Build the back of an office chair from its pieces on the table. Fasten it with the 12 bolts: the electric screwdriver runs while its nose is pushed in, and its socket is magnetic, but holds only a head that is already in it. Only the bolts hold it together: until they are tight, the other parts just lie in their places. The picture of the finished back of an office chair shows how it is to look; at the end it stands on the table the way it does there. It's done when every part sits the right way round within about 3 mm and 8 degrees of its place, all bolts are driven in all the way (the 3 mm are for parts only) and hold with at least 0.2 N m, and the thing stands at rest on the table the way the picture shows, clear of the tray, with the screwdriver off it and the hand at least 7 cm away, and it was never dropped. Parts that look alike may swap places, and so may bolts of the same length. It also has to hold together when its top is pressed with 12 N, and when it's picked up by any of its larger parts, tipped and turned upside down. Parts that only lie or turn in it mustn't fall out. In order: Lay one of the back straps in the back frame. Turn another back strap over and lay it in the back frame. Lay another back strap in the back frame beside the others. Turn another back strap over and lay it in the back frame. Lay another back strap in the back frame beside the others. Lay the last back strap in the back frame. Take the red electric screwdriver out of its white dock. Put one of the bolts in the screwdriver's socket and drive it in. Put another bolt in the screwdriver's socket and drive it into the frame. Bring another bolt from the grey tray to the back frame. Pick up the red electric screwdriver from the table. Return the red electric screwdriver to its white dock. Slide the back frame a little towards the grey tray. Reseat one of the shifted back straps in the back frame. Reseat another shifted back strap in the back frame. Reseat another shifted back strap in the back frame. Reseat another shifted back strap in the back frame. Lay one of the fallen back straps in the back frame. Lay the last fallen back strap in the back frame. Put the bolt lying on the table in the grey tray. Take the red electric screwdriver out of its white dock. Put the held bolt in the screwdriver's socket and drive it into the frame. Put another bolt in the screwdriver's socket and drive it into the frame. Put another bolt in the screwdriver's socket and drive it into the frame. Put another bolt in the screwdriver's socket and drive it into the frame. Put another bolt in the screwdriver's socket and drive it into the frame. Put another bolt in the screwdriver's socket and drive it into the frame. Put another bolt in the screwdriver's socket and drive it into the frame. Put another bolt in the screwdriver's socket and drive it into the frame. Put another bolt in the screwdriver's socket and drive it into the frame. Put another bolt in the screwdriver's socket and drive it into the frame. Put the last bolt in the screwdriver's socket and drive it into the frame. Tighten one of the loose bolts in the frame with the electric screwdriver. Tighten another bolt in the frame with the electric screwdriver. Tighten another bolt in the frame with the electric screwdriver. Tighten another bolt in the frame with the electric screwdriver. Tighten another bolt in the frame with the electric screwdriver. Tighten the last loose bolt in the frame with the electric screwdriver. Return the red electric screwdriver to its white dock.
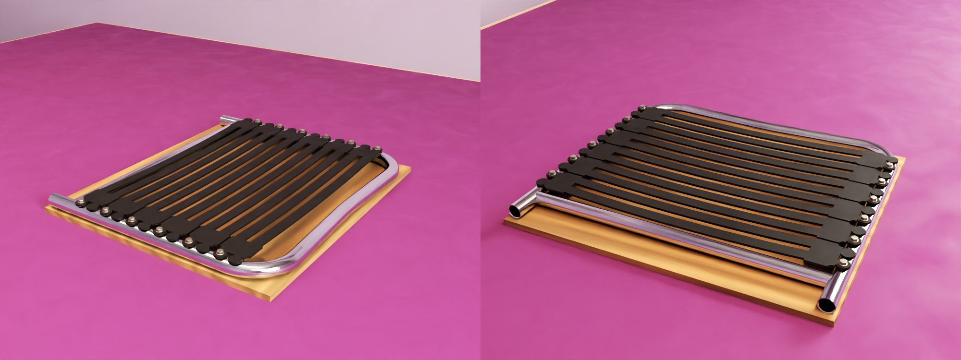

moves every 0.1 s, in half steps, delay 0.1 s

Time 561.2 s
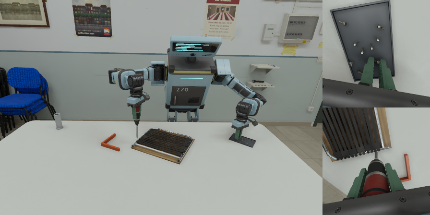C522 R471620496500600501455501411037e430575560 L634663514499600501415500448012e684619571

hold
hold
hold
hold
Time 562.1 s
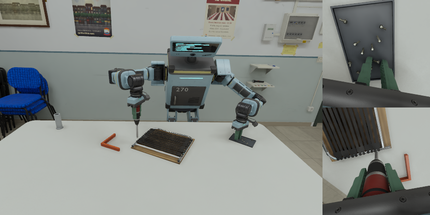C522 R471620496500600501455501411037e430575560 L633664513499600501416500446019e684619571

L502492502500504500490
L502486502500518500500
L504484502500534500500
L506488504500554500500
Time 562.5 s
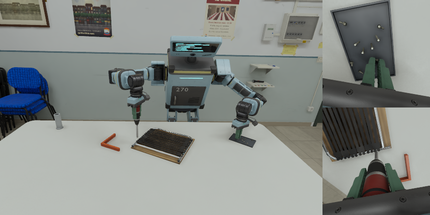C522 R471620496500600501455501411037e430575560 L634662514499600501411500454007e684619571

L510490503500572500500
L510490503500582500500
L510492505500586500500
L510492505500586500500
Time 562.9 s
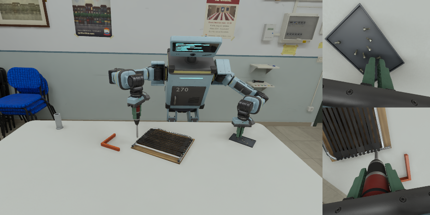C522 R471620496500600501455501411037e430575560 L636660514500600501400500508007e687615571

L510494505500586500500
L510492503500584500500
L508492503500576500500
L506494504500560500500
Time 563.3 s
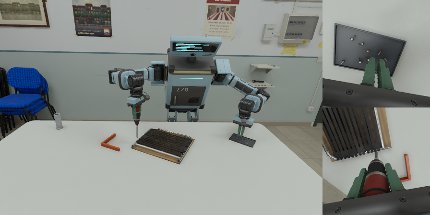C522 R471620496500600501455501411037e430575560 L638658515501600501425500567007e689611572

L504496502500540500500
L502498502500522500500
hold
hold
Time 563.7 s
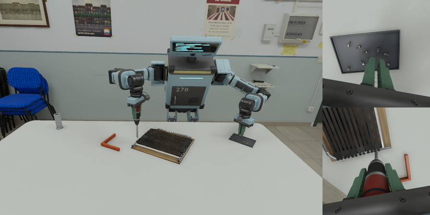C522 R471620496500600501455501411037e430575560 L639657515501600500446500584007e690609572

hold
hold
hold
hold
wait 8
